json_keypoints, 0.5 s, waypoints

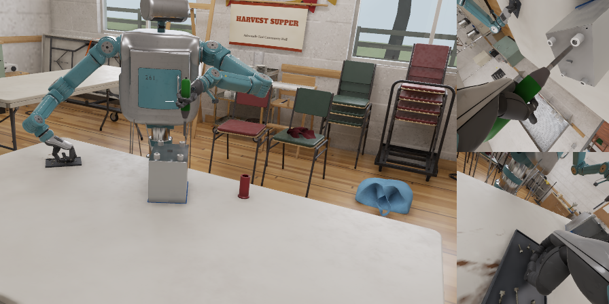R 332 -389 758, 0 7 -100, -2 100 7, 0, tips 17 39 106, 19 52 108, 6 44 68. L 568 134 1113, 99 2 -16, 2 98 22, 0, tips 18 -62 117, 22 -67 124, 5 -37 119. Base. Camera 2086 132 1459, -94 10 -33, 9 99 7
{"right": {"points": [331.6, -397.4, 878.2, 331.8, -398.6, 757.7, 331.4, -378.6, 759.2], "thumb": [17.4, 38.6, 105.7], "index": [19.2, 51.6, 107.6], "middle": [6.5, 44.2, 67.8]}, "left": {"points": [449.7, 131.4, 1132.2, 568.3, 143.4, 1115.2, 568.0, 123.9, 1110.8], "thumb": [18.4, -62.1, 116.6], "index": [21.8, -67.1, 123.6], "middle": [5.0, -37.3, 119.1]}, "base": [0.0, 0.0, 0.000]}

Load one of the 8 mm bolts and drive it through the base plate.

{"right": {"points": [333.1, -387.2, 905.2, 333.3, -388.5, 784.8, 332.6, -368.5, 786.2], "thumb": [17.6, 40.1, 105.1], "index": [19.4, 49.8, 106.7], "middle": [6.5, 44.3, 67.8]}, "left": {"points": [452.8, 108.8, 1146.1, 566.3, 120.6, 1107.6, 565.4, 100.9, 1104.2], "thumb": [22.5, -77.0, 107.6], "index": [20.5, -50.0, 117.6], "middle": [5.0, -34.2, 117.2]}}
